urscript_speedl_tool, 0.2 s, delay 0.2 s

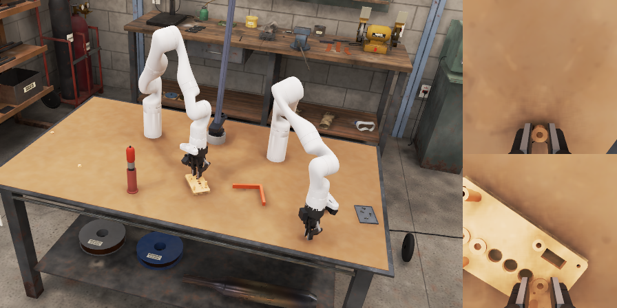R -74 1085 1602, 0 100 0, -82 0 57, 21. L 383 1095 1247, 0 100 0, 28 0 -96, 15. Camera 1125, 4 52 85, 100 -8 0

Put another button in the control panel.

speedl(in_tool([-0.002, 0.005, -0.088, 0.00, 0.00, 0.04]), a=5) # right
rq_move(193) # right
speedl(in_tool([-0.046, -0.051, -0.060, 0.00, 0.00, 0.22]), a=5) # left
rq_move(232) # left
